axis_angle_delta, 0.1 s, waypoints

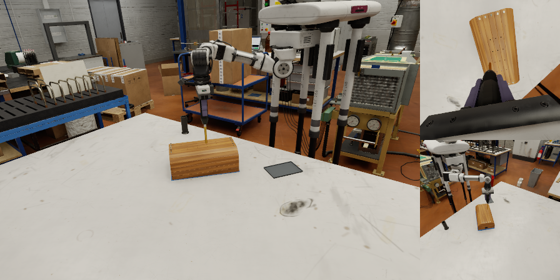R 783 82 292, -1 0 -100, -40 -91 1, 31. Base. Camera 1323 1011 661, -47 -77 -42, -84 54 -5

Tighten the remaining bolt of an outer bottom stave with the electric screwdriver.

position: 8.8 -3.9 -0.1; rotation: 0.31 -0.92 -0.22 0.2; gripper: 0.0
base: 0.0 0.0 0.0
